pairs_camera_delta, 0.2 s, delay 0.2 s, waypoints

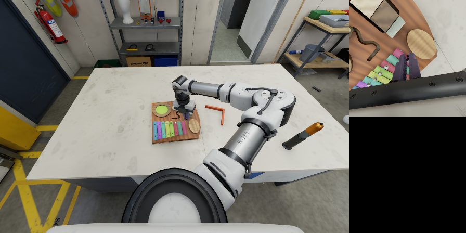R 69 6 756, 19 69 70, 88 19 -43, 8. Base. Head 0 52. Camera 683, 0 -62 -79

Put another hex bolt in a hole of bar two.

position x=-97 y=-5 z=-6 rotation rx=-8.1 ry=-15.3 rz=-3.4 grip=-1 | base forward=+0 left=+0 turn_left=+0.0 | head pan=-1.0 tilt=+0.0
